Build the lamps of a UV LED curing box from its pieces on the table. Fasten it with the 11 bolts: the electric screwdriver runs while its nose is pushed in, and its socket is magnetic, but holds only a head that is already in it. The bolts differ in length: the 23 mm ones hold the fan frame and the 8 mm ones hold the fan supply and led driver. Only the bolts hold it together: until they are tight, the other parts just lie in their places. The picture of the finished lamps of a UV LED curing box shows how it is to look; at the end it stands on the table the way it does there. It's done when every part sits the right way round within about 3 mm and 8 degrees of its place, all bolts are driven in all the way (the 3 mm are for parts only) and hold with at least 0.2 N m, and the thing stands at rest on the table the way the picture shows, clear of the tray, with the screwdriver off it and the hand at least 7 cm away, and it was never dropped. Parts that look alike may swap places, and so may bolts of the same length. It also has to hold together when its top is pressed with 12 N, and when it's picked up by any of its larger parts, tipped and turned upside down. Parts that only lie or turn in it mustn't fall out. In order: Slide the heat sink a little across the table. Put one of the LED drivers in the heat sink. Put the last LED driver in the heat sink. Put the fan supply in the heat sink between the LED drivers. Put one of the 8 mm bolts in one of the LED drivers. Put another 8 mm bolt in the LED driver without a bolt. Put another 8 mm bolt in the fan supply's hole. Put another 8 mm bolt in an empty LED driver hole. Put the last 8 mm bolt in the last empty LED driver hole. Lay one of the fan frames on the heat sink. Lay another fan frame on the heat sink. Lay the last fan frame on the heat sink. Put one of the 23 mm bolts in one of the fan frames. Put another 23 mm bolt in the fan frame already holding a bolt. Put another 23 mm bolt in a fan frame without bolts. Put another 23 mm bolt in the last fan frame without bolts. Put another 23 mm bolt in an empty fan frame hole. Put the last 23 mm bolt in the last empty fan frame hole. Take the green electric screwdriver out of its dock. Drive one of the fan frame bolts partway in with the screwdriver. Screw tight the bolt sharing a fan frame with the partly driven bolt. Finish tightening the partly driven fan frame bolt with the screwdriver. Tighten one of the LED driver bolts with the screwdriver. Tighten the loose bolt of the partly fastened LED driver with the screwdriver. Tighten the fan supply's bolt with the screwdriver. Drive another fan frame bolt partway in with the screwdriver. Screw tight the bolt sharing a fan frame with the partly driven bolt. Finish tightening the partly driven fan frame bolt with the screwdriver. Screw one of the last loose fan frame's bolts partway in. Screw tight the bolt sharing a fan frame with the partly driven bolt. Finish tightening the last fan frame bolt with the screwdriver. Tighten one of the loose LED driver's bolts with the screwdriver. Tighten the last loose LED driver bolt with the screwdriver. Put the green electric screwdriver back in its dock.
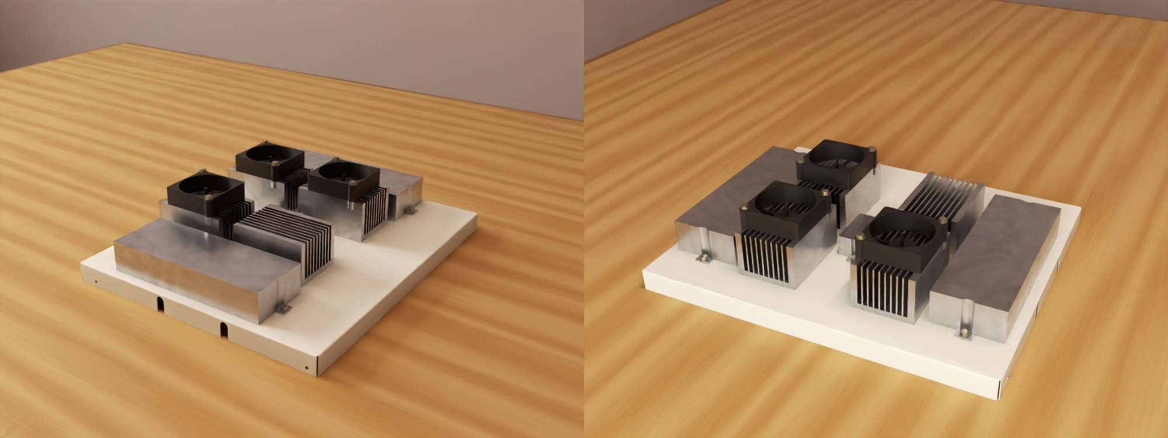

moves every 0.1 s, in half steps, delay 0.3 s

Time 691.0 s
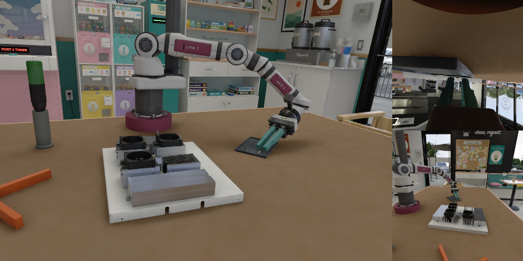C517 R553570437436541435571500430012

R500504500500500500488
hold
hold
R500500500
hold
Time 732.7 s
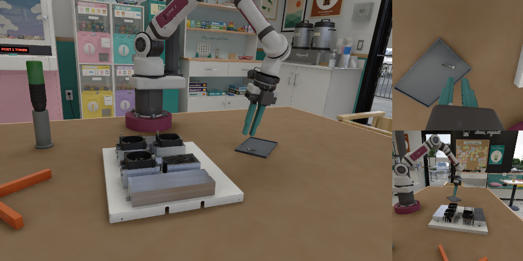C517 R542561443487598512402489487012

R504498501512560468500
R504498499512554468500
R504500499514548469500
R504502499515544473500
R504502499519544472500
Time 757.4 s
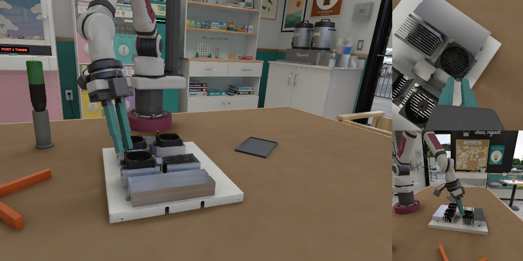C517 R464555383525595480435500424019

hold
R498488501
R494472502500502500500
R482454509502508501500
R467444522504514501540
R449436533506524500540
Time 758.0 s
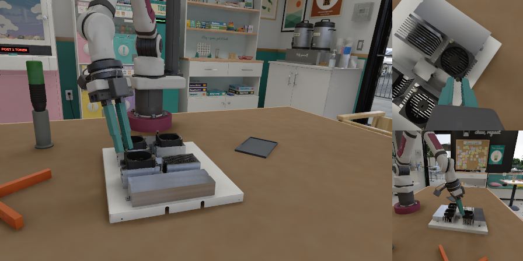C517 R464555384525595480436501424012

R435434543509532502540
R427438550511538503539
R424444553513544502500
R422446554513546502500
R421444552513548502500
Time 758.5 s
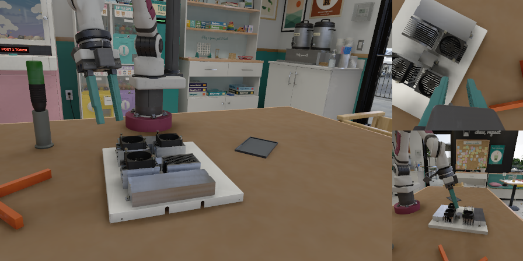C517 R454540390521596479424503435038

R422446554513552502500
R423448557515554502500
R426452561515556502500
R426454561515558502500
R425458559515558502500
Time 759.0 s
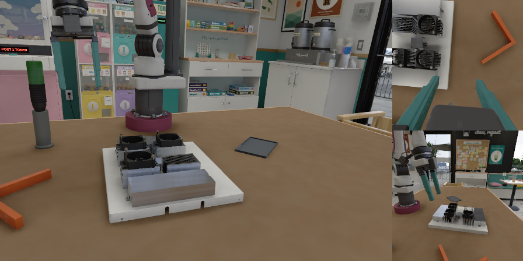C517 R434525404512598482404507472062

R425460557515560502500
R426462554515562502500
R425466551515562502500
R430476547513556502500
R437488543513550502500
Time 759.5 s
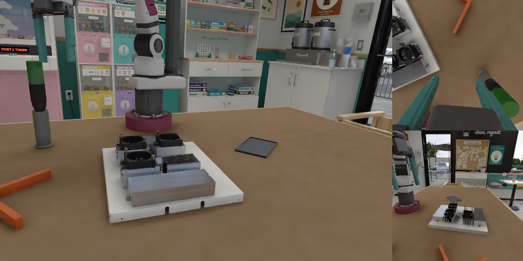C517 R416513420505599489403507523062

R447502534511540503500
R457516525509530502500
R473522516505518503500
R488520508502510501500
R496512501
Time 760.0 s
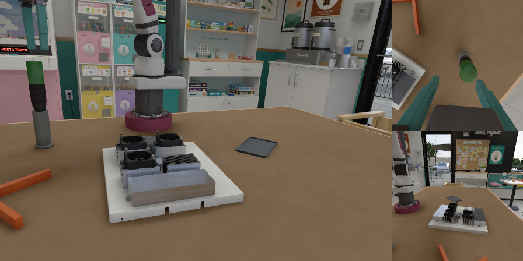C517 R400508431501600498424502565062

hold
hold
hold
hold
hold
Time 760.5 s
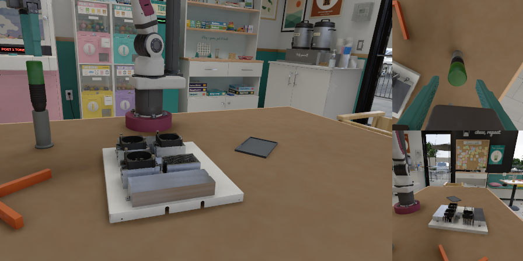C517 R396512433500600500430500572062

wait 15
R502512499
R501526498
R501550498
R500570500
R500580500
R502580499
R502570499
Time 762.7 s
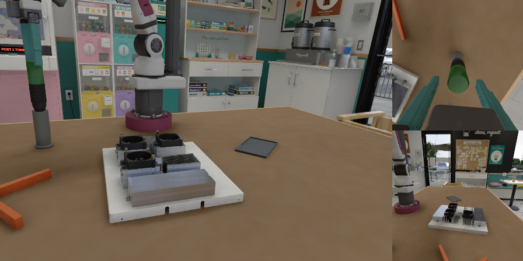C517 R397520433500600500430500572062

R500556500
R498540501
R500528500
R499514498
hold
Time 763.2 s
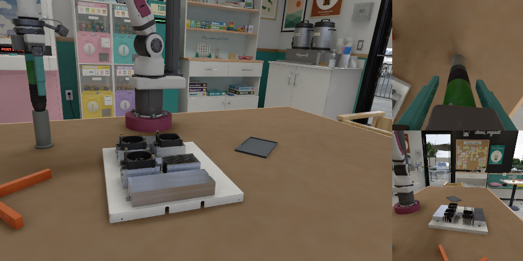C517 R397538433500600500430500572062

R500500500
R500500500500500500460
R500500500500500500460
R500500500500500500460
R500500500500500500460
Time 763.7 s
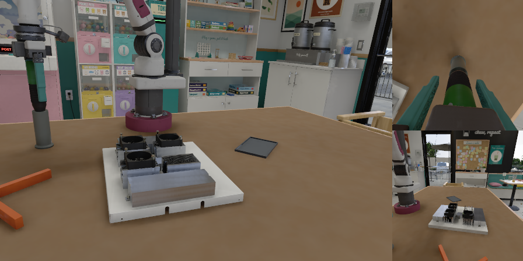C517 R397540433500600500430500572062

R502500499500500500490
R504500499498500499490
R504500499498500499490
hold
hold
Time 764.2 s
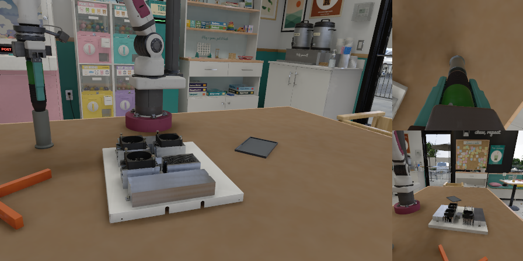C517 R396540433499600501430499572037

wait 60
R503496497
R504480499
R504464499
R502450501
R501446502
R500444500
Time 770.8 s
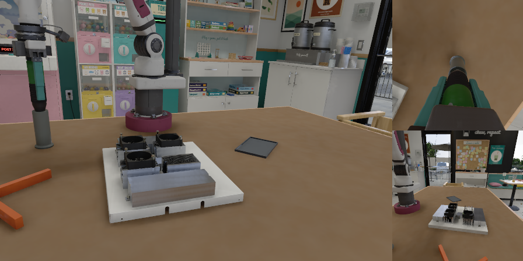C517 R397539433499600500430499572037

R499446498
R498448499
R498450499
R498452499
R499454496
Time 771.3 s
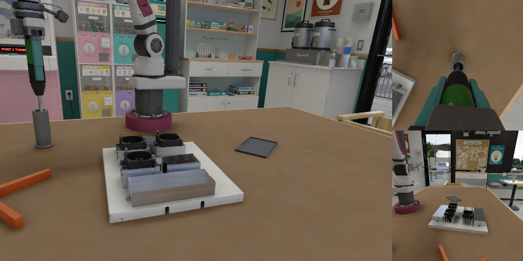C517 R397526433500600500430500572037

R501452498
R508452498500498500500
R520452490500492500500
R536454479500482500500
R556458463502472499500
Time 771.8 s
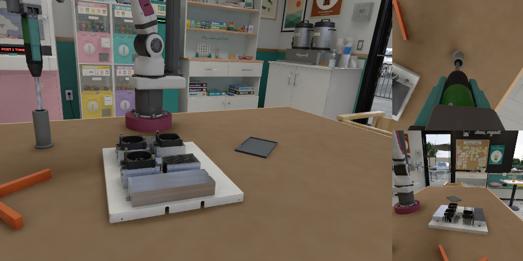C517 R397514433500600500430500572037

R573462450500466500500
R586474444499462498500
R592486443499460498500
R591494441499458498500
R586498438499460498500
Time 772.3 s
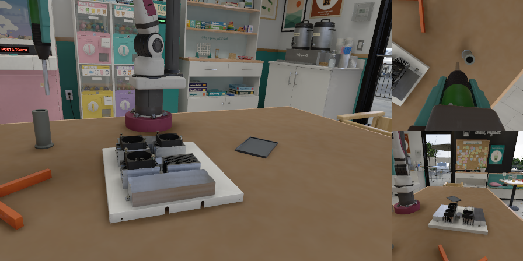C517 R408502426499600501418499558037

R584500438499460496500
R587504440497462497500
R587508442498462499500
R585512442499464498500
R585516440499466498500
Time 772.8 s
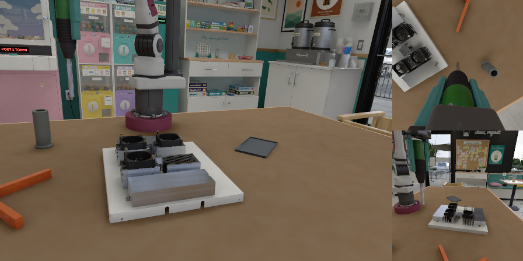C517 R432501409499600501403499522037

R587520440498468499500
R584524445498470499500
R577528451499474498500
R565534458499478498500
R550540465498482499500
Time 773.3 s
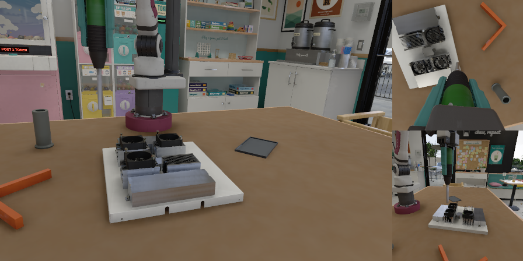C517 R452504395499600501400499495037

R535542476
R521540486499494498500
R510530493
R501518498
R500506500
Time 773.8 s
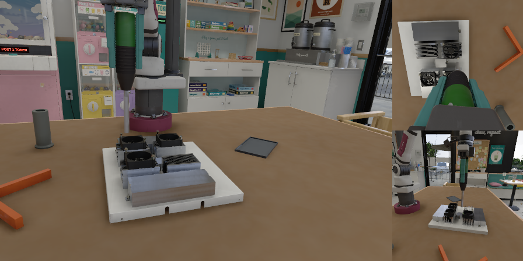C517 R466514385499600500403499478037

hold
R500498500
hold
hold
hold
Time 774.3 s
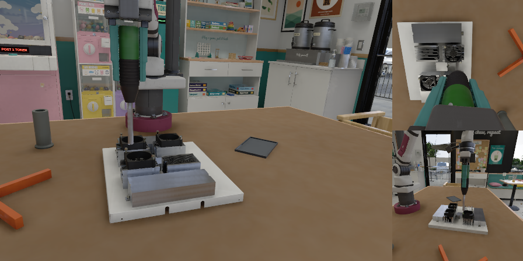C517 R468518384500600500403500476037

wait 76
R498498501
R494500500
R489500499
R489502497
R493502496
R498502499
hold
R500502500
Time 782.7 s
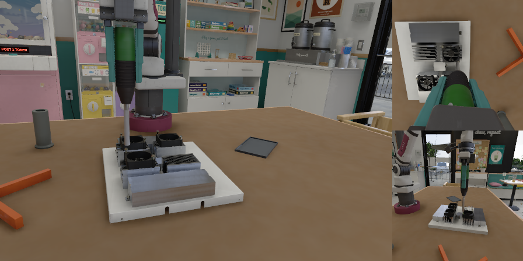C517 R466519384500600500403500476037

R500502500
R500502500
R500502500
R500504500
R500504500
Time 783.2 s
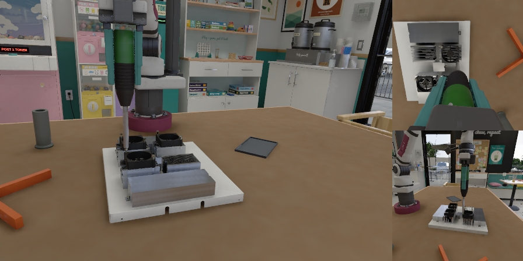C517 R466520384500600500403500476037

R501508502
R501510502
R501512502
R501512502
R501510502
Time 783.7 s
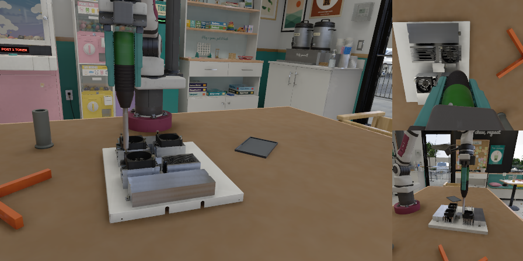C517 R466521383500600500403500476037

hold
hold
hold
hold
R500506500
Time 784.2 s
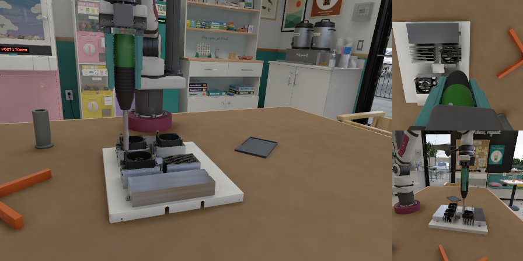C517 R466522383500600499403499476037

hold
hold
R500506500
hold
hold
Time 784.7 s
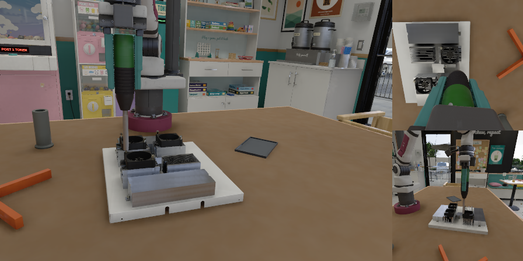C517 R466522383500600500403500476037

hold
hold
hold
hold
R499506502
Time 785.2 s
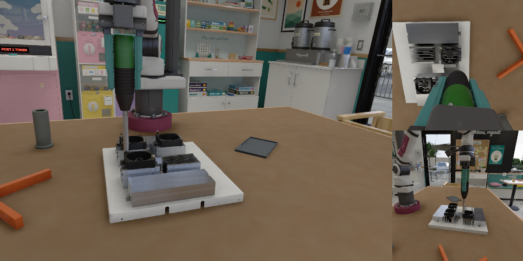C517 R466522383500600500403500476037

hold
hold
hold
hold
hold
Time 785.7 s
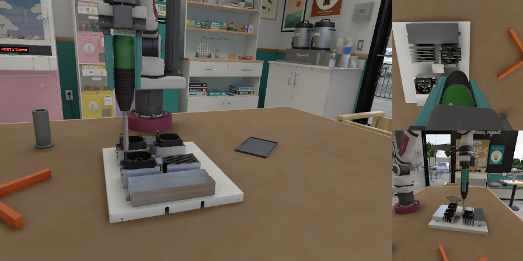C517 R465522383500600500403500476037

R500502500
R500496500
R500494500
R500492500
R500490500
